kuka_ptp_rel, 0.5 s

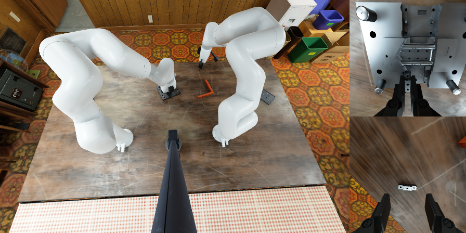R joints 26 31 -21 105 15 47 -62, 617 -260 68, 0 0 -100, -86 51 0, 57. L joints 68 13 -21 134 9 34 62, 368 14 51, 0 0 -100, 38 -92 -1, 9. Camera -104 -3 782, 36 -2 -93, -5 -100 0

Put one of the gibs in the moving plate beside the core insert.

L: PTP_REL {A1 -0.56, A2 0.08, A3 -0.08, A4 0.78, A5 0.28, A6 -0.82, A7 -0.94}
L: GRIP(0.5)
